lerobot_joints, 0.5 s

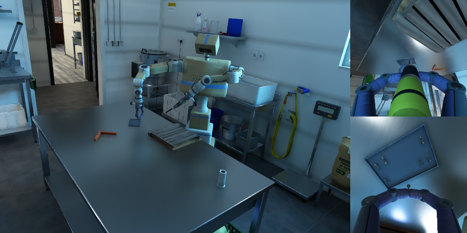R joints 79 57 -96 69 -73 5 -65, 394 -473 51, -2 10 -99, -97 22 4, 0, tips 0 -7 130, 0 6 130. L joints 95 -3 -101 79 -37 7 2, 397 -161 215, 4 -68 -74, 100 7 -1, 23, tips 0 22 130, 0 -18 130. Torso joints 504. Base. Camera 2327 196 894, -91 -17 -37, -22 97 7
{"right_j1.pos": 79.3, "right_j2.pos": 56.8, "right_j3.pos": -95.7, "right_j4.pos": 69.1, "right_j5.pos": -72.7, "right_j6.pos": 5.1, "right_j7.pos": -64.7, "right_grip.pos": 0, "right_thumb_x.pos": 0.0, "right_thumb_y.pos": -7.3, "right_thumb_z.pos": 129.6, "right_index_x.pos": 0.0, "right_index_y.pos": 6.3, "right_index_z.pos": 130.3, "left_j1.pos": 95.2, "left_j2.pos": -3.1, "left_j3.pos": -100.6, "left_j4.pos": 79.0, "left_j5.pos": -37.1, "left_j6.pos": 7.1, "left_j7.pos": 1.8, "left_grip.pos": 19, "left_thumb_x.pos": 0.0, "left_thumb_y.pos": 21.7, "left_thumb_z.pos": 130.1, "left_index_x.pos": 0.0, "left_index_y.pos": -18.3, "left_index_z.pos": 129.5, "t1.pos": 503.9, "forward.pos": 0.0, "left.pos": 0.0, "turn_left.pos": 0.0}

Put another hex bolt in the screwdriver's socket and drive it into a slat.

{"right_j1.pos": 80.3, "right_j2.pos": 55.8, "right_j3.pos": -94.6, "right_j4.pos": 66.9, "right_j5.pos": -74.5, "right_j6.pos": 11.9, "right_j7.pos": -36.3, "right_grip.pos": 0, "right_thumb_x.pos": 0.0, "right_thumb_y.pos": -4.7, "right_thumb_z.pos": 127.6, "right_index_x.pos": 0.0, "right_index_y.pos": 2.2, "right_index_z.pos": 128.1, "left_j1.pos": 94.7, "left_j2.pos": -3.2, "left_j3.pos": -100.9, "left_j4.pos": 78.8, "left_j5.pos": -36.7, "left_j6.pos": 6.9, "left_j7.pos": 1.4, "left_grip.pos": 7, "left_thumb_x.pos": 0.0, "left_thumb_y.pos": 2.6, "left_thumb_z.pos": 118.7, "left_index_x.pos": 0.0, "left_index_y.pos": 10.6, "left_index_z.pos": 108.5, "t1.pos": 509.0, "forward.pos": 0.0, "left.pos": 0.0, "turn_left.pos": 0.0}
